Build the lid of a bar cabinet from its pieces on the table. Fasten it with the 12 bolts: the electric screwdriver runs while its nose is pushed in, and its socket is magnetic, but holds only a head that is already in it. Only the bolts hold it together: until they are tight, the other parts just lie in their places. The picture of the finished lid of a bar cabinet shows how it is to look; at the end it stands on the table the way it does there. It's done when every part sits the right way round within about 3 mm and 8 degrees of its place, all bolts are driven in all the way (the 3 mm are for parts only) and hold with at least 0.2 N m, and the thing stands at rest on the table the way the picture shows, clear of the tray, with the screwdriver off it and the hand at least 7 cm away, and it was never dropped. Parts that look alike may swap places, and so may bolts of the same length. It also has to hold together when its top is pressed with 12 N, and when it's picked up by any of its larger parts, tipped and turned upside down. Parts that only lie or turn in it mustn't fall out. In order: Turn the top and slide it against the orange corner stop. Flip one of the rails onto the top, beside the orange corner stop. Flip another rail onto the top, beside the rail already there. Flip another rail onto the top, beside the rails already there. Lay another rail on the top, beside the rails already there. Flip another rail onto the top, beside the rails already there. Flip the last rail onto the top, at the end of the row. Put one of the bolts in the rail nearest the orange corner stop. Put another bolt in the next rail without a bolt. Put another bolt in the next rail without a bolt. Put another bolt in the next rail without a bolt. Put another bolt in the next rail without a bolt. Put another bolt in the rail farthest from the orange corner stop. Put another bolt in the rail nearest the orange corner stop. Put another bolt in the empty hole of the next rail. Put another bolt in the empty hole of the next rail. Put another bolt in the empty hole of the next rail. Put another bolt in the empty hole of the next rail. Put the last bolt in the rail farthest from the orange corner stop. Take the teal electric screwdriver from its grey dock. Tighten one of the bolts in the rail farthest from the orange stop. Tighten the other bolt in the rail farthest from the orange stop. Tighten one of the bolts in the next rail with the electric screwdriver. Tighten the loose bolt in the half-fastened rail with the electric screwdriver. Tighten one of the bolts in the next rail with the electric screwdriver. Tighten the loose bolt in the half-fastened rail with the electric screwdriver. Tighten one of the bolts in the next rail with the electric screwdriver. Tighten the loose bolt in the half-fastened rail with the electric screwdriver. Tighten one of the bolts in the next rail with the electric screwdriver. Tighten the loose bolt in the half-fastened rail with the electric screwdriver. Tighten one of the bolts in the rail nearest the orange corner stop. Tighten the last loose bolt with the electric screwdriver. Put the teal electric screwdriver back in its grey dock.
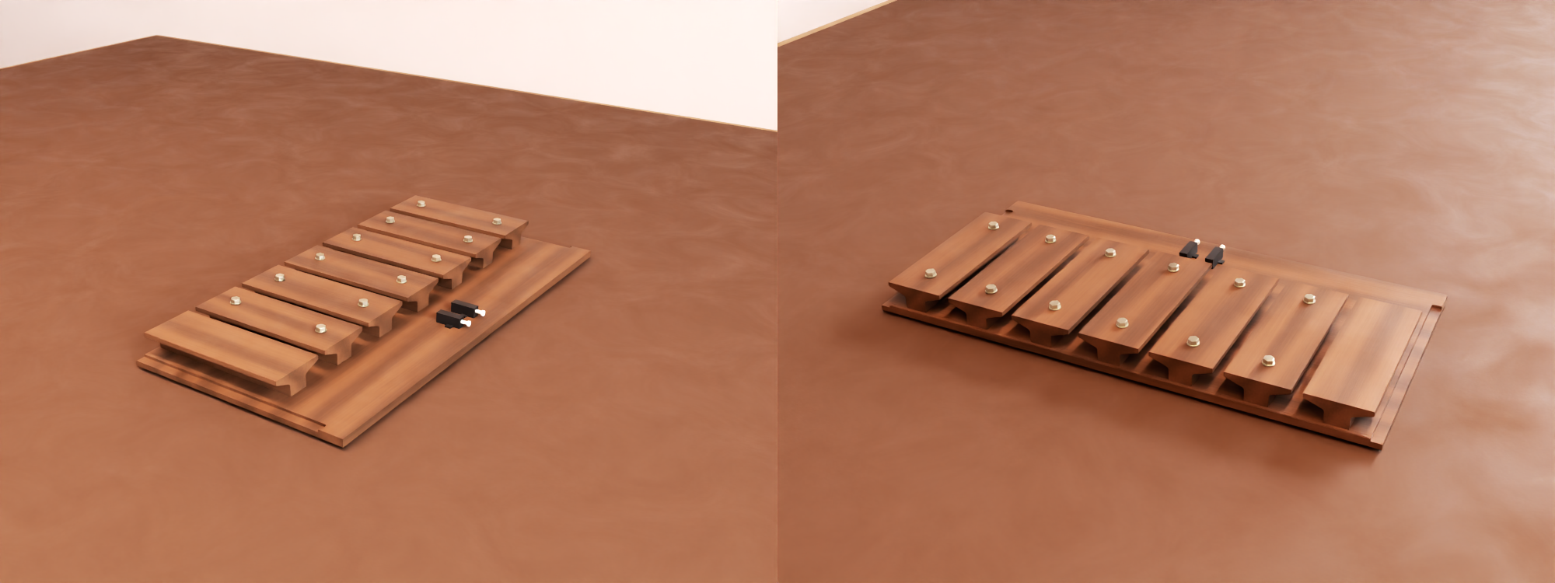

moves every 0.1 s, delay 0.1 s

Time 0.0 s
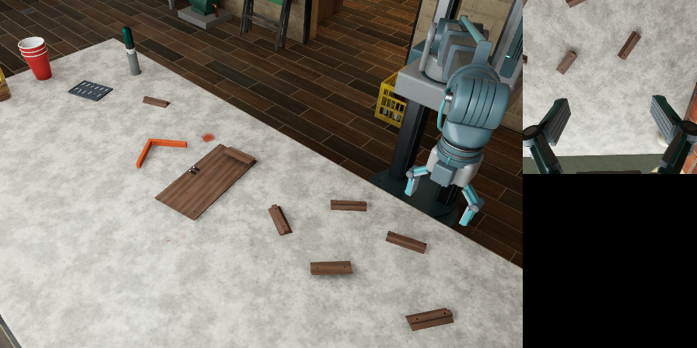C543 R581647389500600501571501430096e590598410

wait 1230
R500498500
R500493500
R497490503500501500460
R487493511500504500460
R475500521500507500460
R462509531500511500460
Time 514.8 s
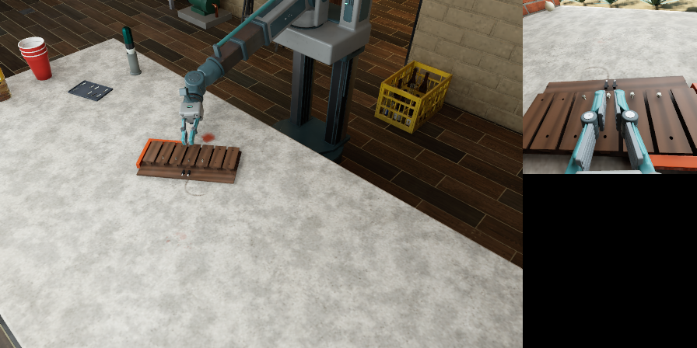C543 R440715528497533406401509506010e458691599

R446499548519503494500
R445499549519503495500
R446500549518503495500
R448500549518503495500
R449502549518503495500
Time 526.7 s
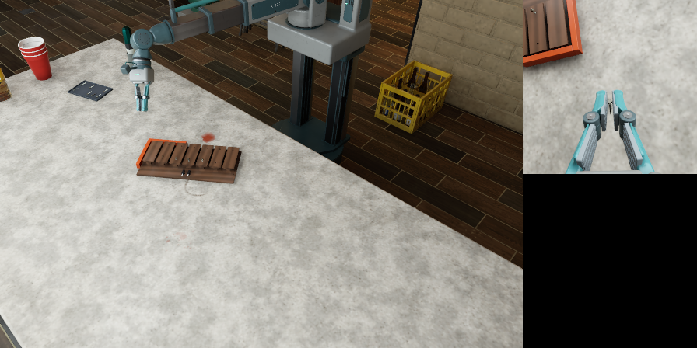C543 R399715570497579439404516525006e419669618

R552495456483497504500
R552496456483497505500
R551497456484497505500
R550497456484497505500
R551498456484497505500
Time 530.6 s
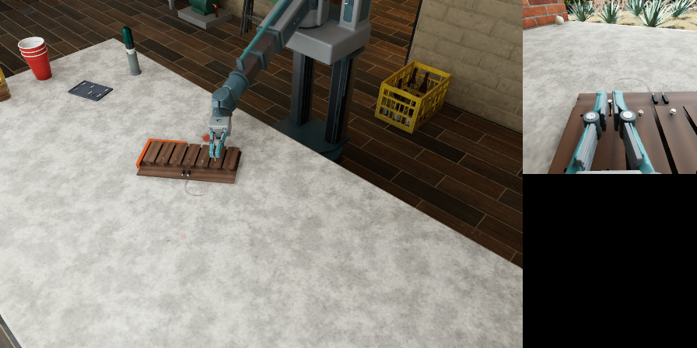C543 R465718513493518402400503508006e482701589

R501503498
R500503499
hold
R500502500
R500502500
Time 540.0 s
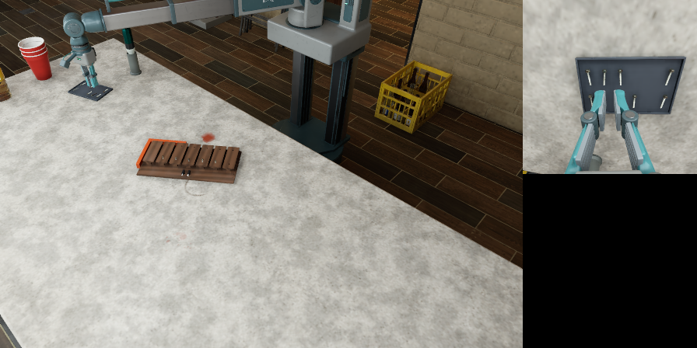C543 R335721624504600498409504542010e359664633

R485513512
hold
R499503501501500500500
hold
hold
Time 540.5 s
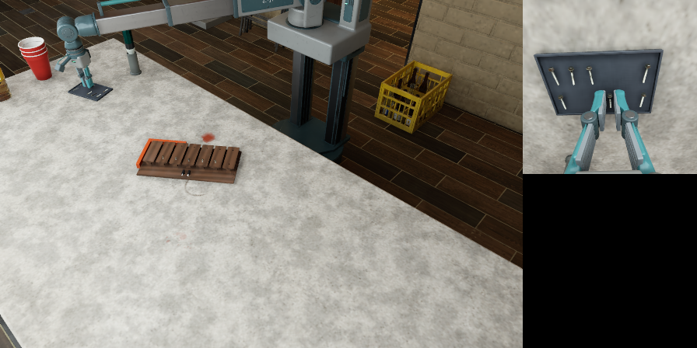C543 R330725628504600504410502543010e351668634

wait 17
R499501499
R499503499500499500500
R500505499
R500506499
R500506500
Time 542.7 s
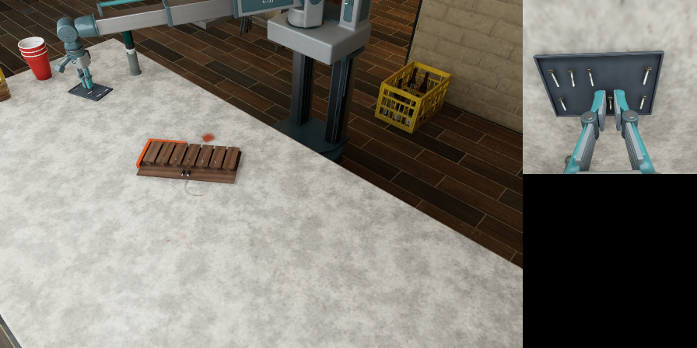C543 R330726628504600504410502543010e351669634

R500505500
R500504500
R500503500
R500502500
R500502500
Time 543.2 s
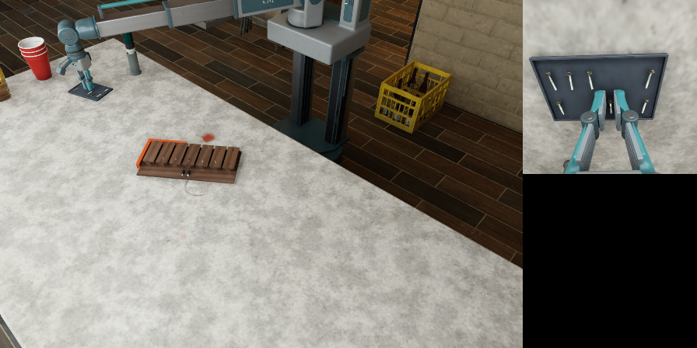C543 R330728628504600504410502543010e351671634

R500502501
hold
R500500500
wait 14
R500500500500500500490
hold
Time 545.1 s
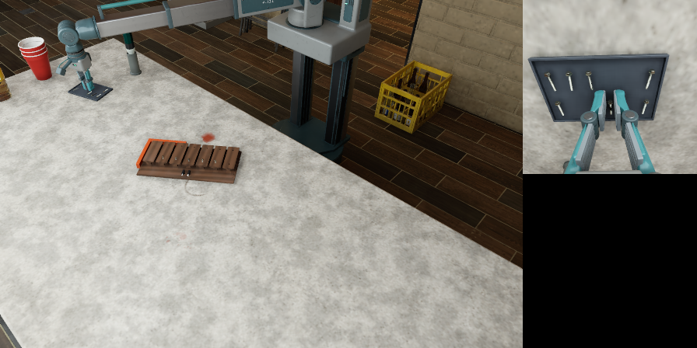C543 R330728628504600504410502543010e351671634

hold
hold
hold
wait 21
R501496500
R503490499499500500500
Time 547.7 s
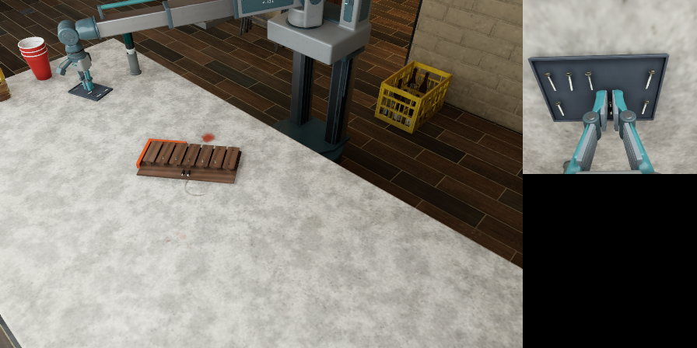C543 R330728628504600504410502543006e351671634

R512485491496499500500
R526483480492498501500
R540485468489497501500
R548487462487496501500
R552489460485496501500
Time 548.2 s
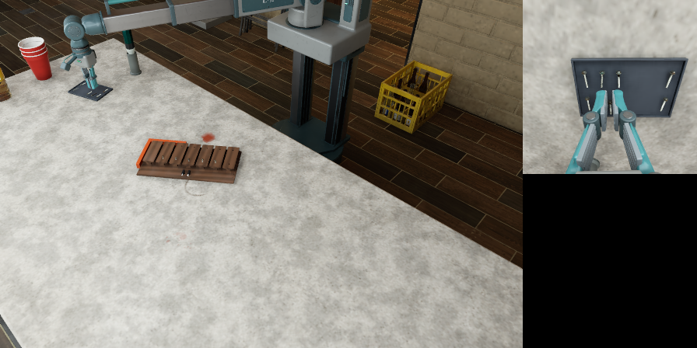C543 R339722621503600495409505540006e358666633

R554491458484496501500
R555491457484496501500
R555491456484496501500
R554492455484496501500
R554493455484497502500
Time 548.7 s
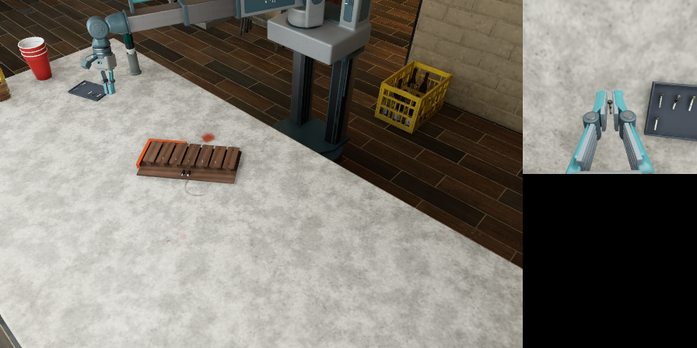C543 R363718601502596471406511532006e385664628

R554494455484497502500
R555495456484496502500
R555496456484496502500
R555497457484496502500
R555496457484497502500
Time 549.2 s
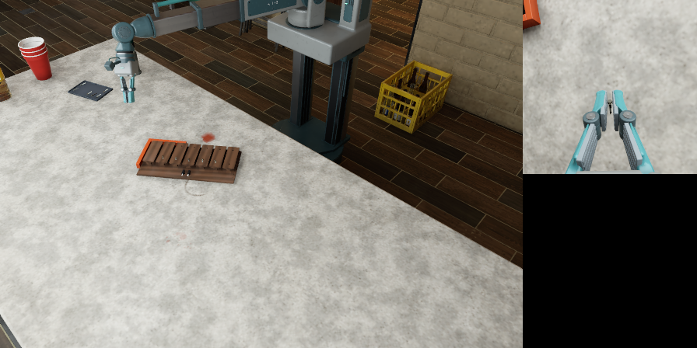C543 R384716584501588452404515525006e403665624

R554496457484497503500
R554496457484497503500
R555497456484497503500
R555497455484497503500
R555496455484497503500
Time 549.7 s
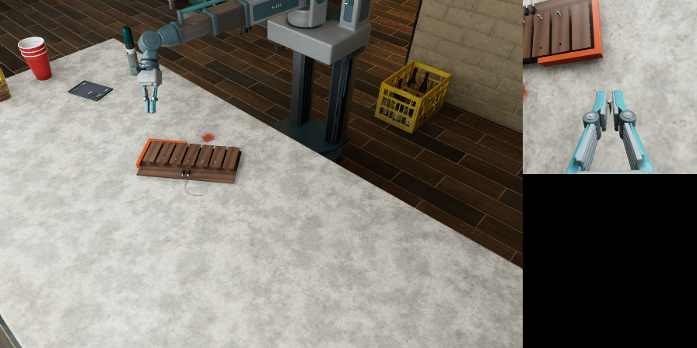C543 R407714566500575434403515517006e426670618

R555496456485497504500
R555496457484497504500
R556497458484497504500
R556499458484497504500
R555500457485498504500
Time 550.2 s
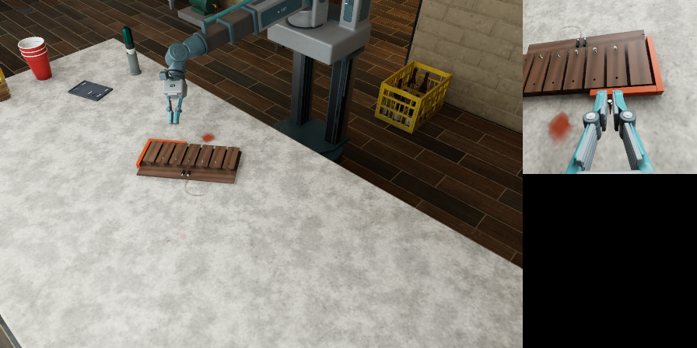C543 R430713548499558419401513510006e447677611

R553500457485498504500
R553500457484498504500
R553499458484498504500
R554500458484498504500
R554501458485499504500
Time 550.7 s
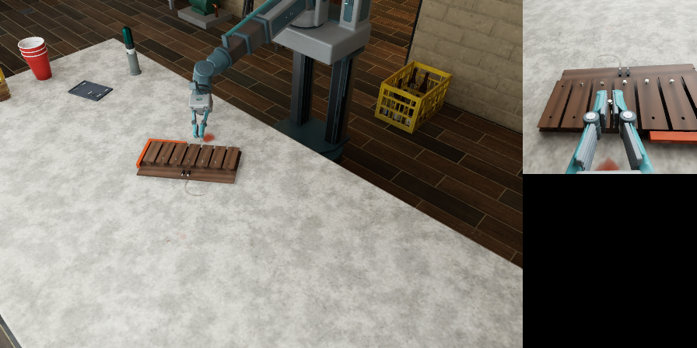C543 R453713530498539408400508505006e467686602

R553505458485499505500
R551507459485499505500
R541512467488499504500
R527515478492499502500
R513513489
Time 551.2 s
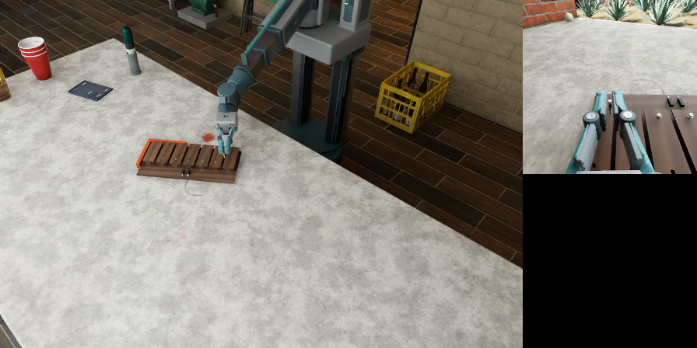C543 R474716513498519402400503503006e485697590

R505508496
hold
hold
hold
hold
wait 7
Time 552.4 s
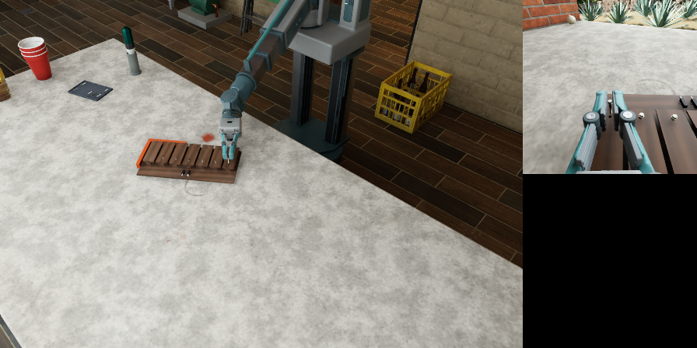C543 R476718512498517402400502502006e488702588

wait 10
R501500500500501500500
R502501501500501501500
R502502501
R501503501
R500503500
R500503500
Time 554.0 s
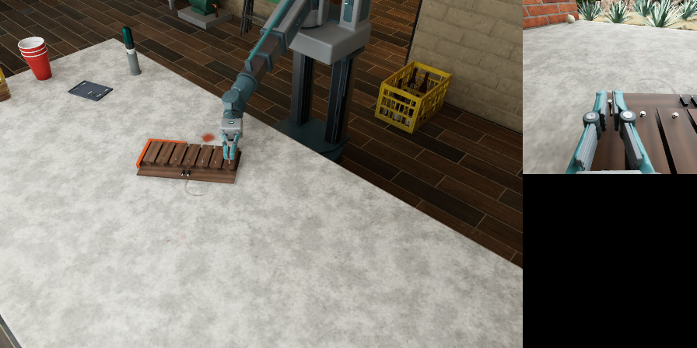C543 R476719512497517402400501503006e489702588

R500503500
hold
R500503500
R500504500
R500505500
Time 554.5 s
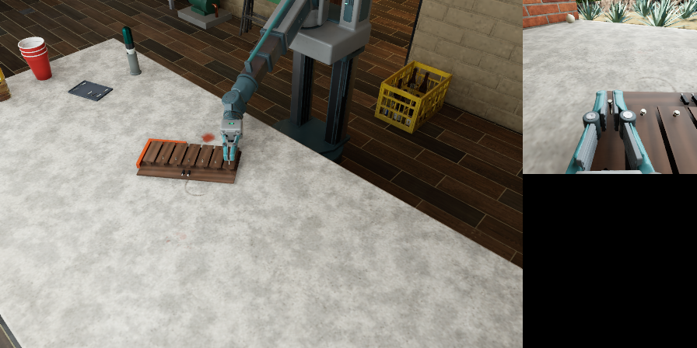C543 R476720512497517402400501503006e489703588

R500505500
R500505500
R500506500
R500505500
hold
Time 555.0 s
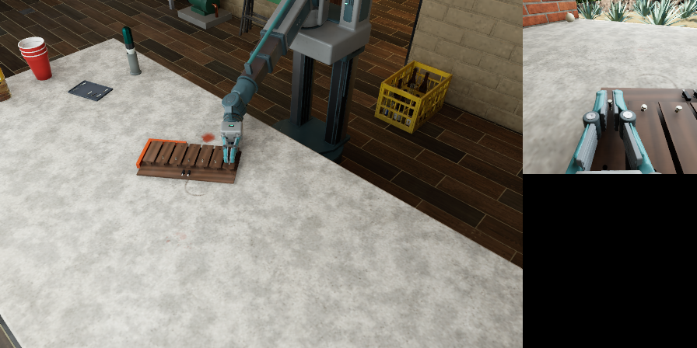C543 R476722512497517402400502503006e489705588

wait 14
R500500500500500500515
R500500500500500500504
hold
hold
hold
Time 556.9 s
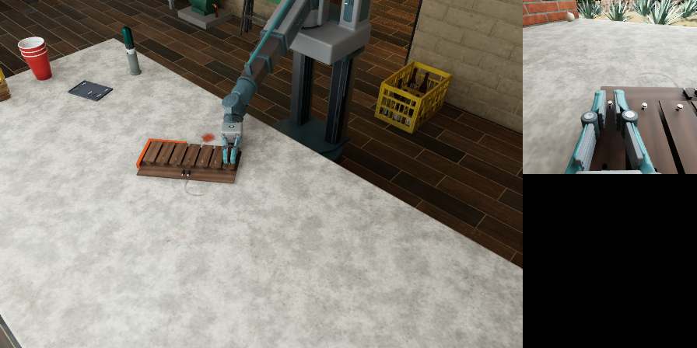C543 R476723512497517402400501503016e489705588

hold
hold
hold
hold
hold
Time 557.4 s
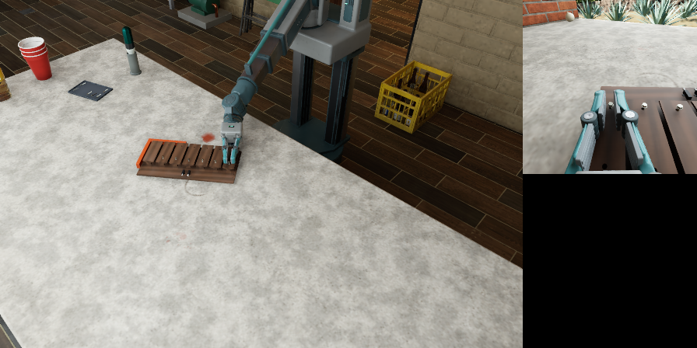C543 R476723512497517402400501503010e489705588

hold
hold
hold
hold
hold
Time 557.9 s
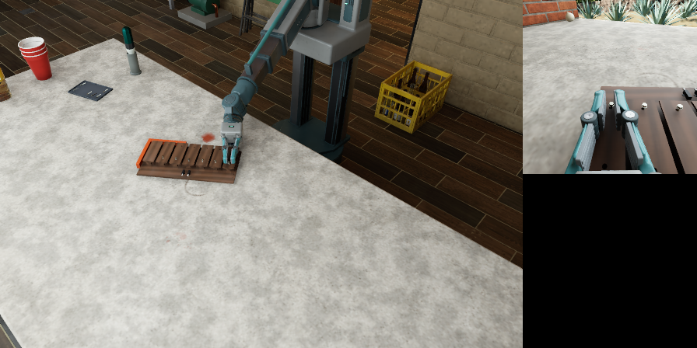C543 R476723512497517402400501503010e489705588

hold
hold
hold
hold
hold
hold
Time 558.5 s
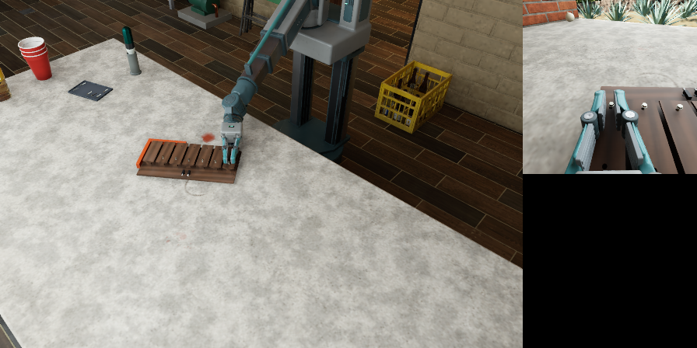C543 R476723512497517402400501503010e489705588

hold
hold
hold
hold
hold
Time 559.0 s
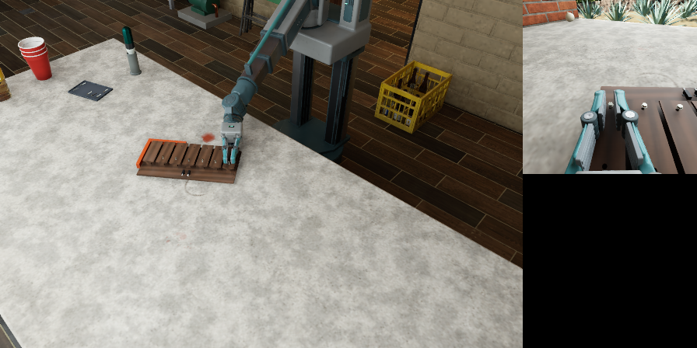C543 R476723512497517402400501503010e489705588

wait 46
R500496500
R499491500
R493485505502501499500
R485483511504501499500
R471484522508501497500
R458487531512501496500
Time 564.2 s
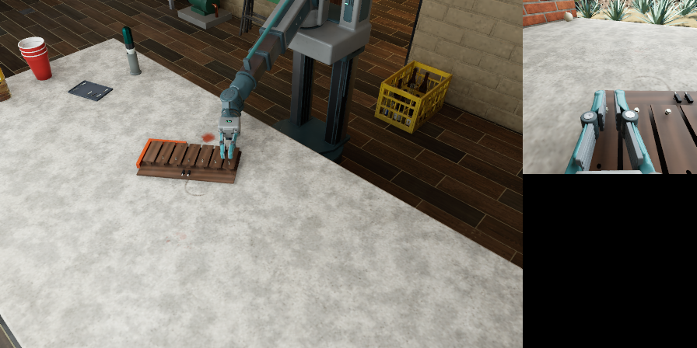C543 R473718514497520402400502504010e488701589

R447491538515501494500
R443494541517501494500
R442497541517502494500
R442499541517502495500
R443500540517503495500
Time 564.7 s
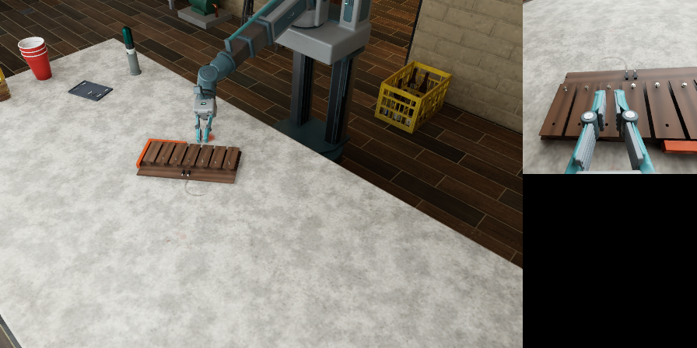C543 R452715529498541409401509506010e470688599

R444501541517503495500
R444500542517503495500
R443499542517503495500
R442498541518503495500
R442499540518504495500
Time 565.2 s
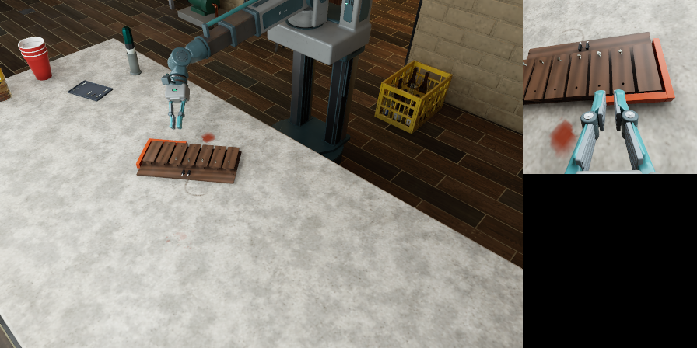C543 R428714547499561421402514513010e449678607

R442500541518504495500
R442500542517504496500
R441501543517504496500
R441503543517504496500
R442505542517504496500
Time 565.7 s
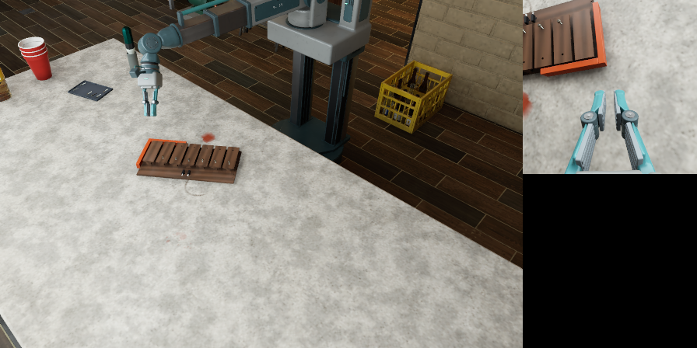C543 R403714564500579439404517522010e426670613

R443505542517504496500
R444505542517504497500
R444505542517505497500
R444505542518505497500
R444504542518505498500
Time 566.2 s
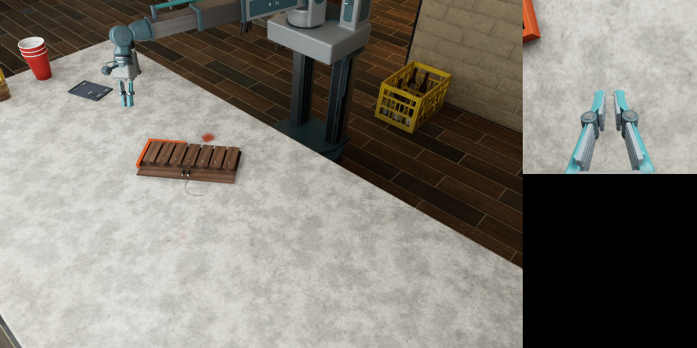C543 R379717582501592460407515532010e403665617

R444504541518505498500
R444505541517505498500
R444507541517505498500
R443509543517505498500
R444509543517505499500
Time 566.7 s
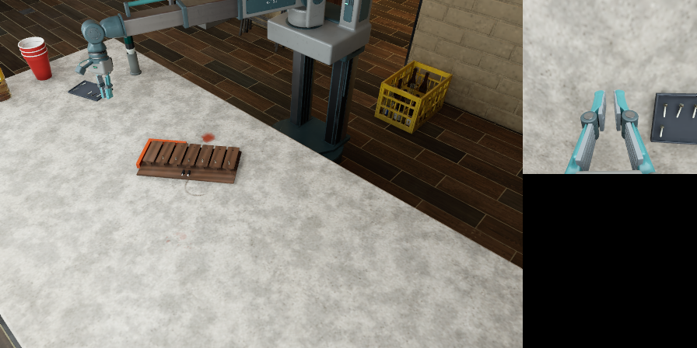C543 R356719600503599484410509542010e379663619

R445509541517505499500
R456511533514504500500
R470514522510502500500
R485513512
hold
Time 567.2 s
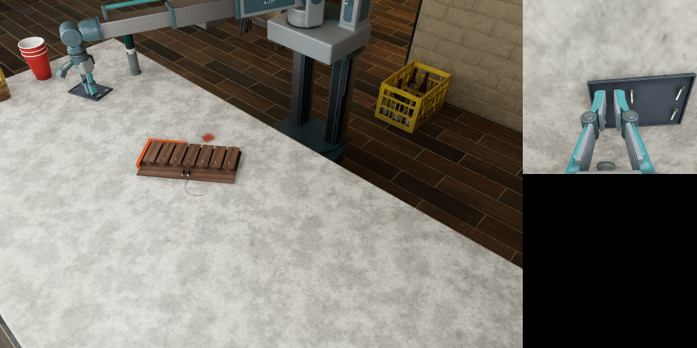C543 R337724614504600503412502548010e359666622

hold
hold
R500500500
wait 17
R500501500500501500500
R500503500500503500500
R500505500
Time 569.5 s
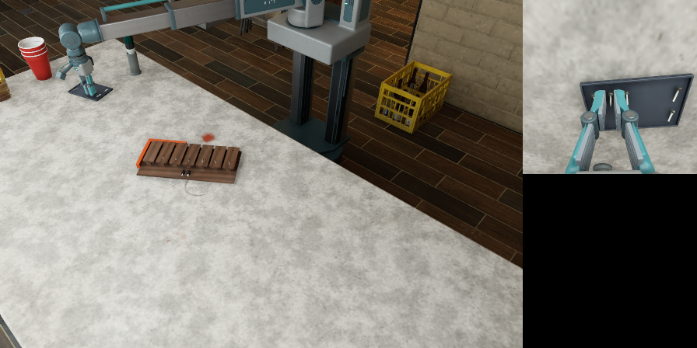C543 R336725615503600504412501548010e357668622

R499506500
R499506500500501500500
R500505500
R500504500
R500503499
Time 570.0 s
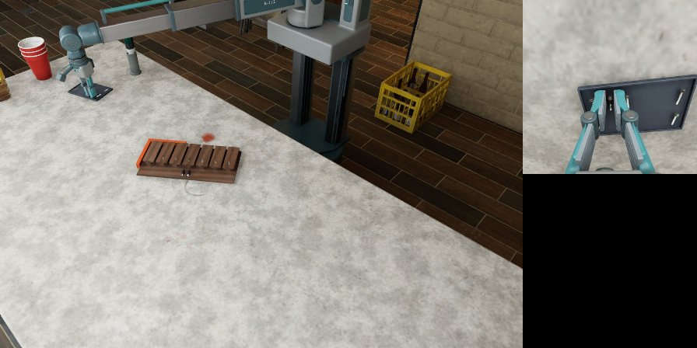C543 R336728615503600504414501551010e357670622

hold
R500502500
R500502501
R500502501
hold
R500500500
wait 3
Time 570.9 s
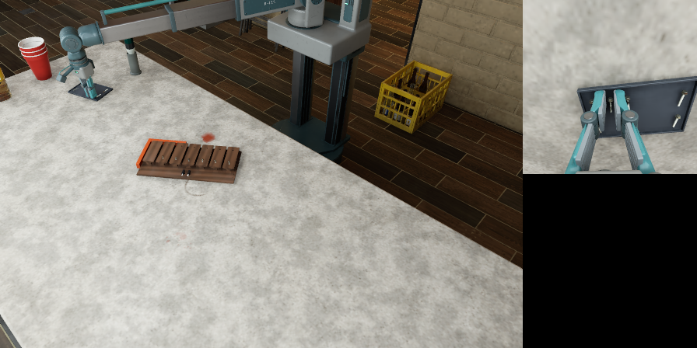C543 R336728614503600504414501551010e357671622

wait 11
R500500500500500500490
hold
hold
hold
hold
hold
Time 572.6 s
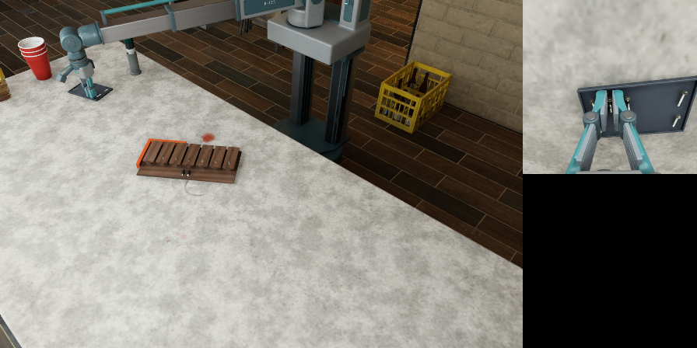C543 R336728614503600504414501551006e357671622

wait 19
R500499500
R501494499
R505488496498499500500
R516482486492497499500
R529480474486495499500
R539481464481494500500
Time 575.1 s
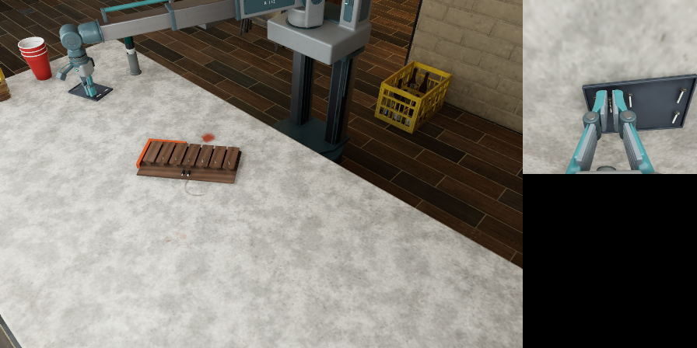C543 R337725613504600501413502550006e358668622

R545484459479493500500
R547488457478492500500
R548490456477492501500
R549491455477492502500
R549491455476492502500
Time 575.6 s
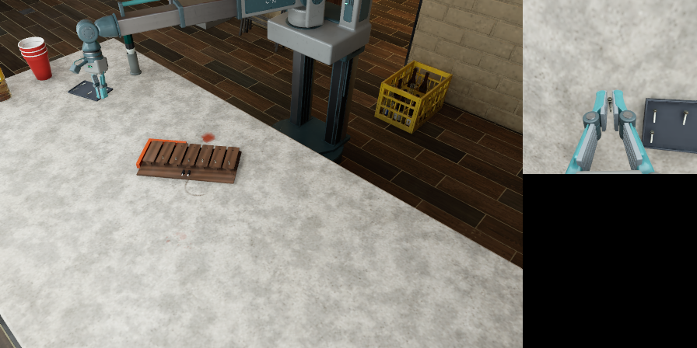C543 R355718597505596473409515538006e375664622

R548492456476492502500
R548494457476493503500
R547495457477493503500
R548496458477494504500
R548496458477494504500
